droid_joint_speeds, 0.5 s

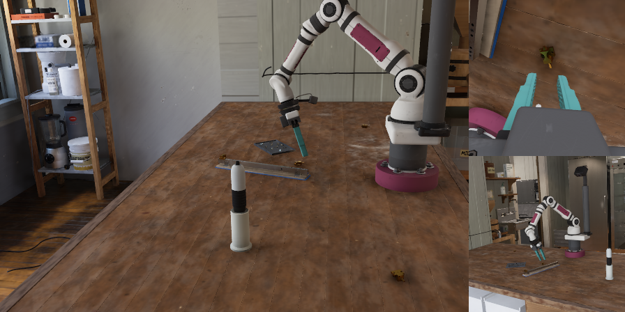R joints 24 45 101 -16 65 -53, 299 -130 41, -32 17 -93, 12 -97 -22, 28. Camera 206 1356 516, 20 -93 -31, -98 -20 -4

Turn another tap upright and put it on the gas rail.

[-0.11, -0.27, 0.45, 0.19, -0.79, -0.10, 0.65]
